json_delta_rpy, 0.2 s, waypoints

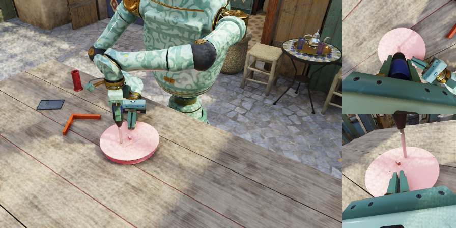R 426 -2 51, 76 53 -37, 57 -82 0, 6. L 517 24 180, 1 0 -100, -73 -69 -1, 37. Base. Camera 1137 678 836, -67 -45 -60, -57 82 1

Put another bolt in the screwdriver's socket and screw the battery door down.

{"right": {"position": {"x": 0.5, "y": 0.0, "z": -0.5}, "rotation": {"roll": 0.0, "pitch": 0.1, "yaw": 0.0}, "grip": 0.07}, "left": {"position": {"x": -0.9, "y": 0.2, "z": -3.5}, "grip": 0.00}}
